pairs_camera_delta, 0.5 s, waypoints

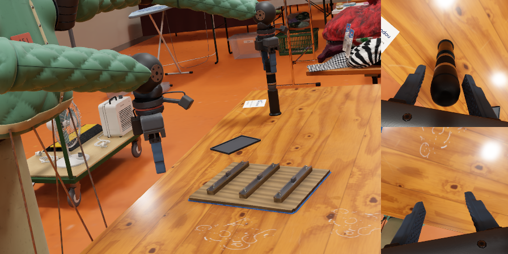R -71 81 1287, 15 95 28, 13 26 -96, 60. L 301 -223 2157, 14 94 30, 29 25 -92, 56. Camera 635, -15 -95 -29

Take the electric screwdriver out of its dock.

R: position x=+0 y=+0 z=+0 | L: position x=+5 y=+35 z=+10 rotation rx=+0.0 ry=+0.0 rz=-0.3
